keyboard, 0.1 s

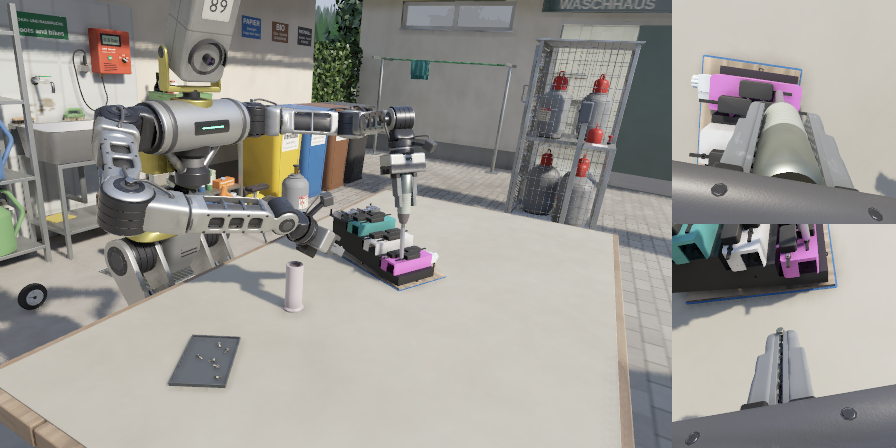R 30 407 1008, 59 56 58, 70 1 -71, 2. L 197 308 1116, 15 96 -23, -86 1 -51, 34. Base. Camera 526, 2 32 95, 100 -7 0

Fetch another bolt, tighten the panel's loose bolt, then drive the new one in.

R> x2 L> d1 s1 x10
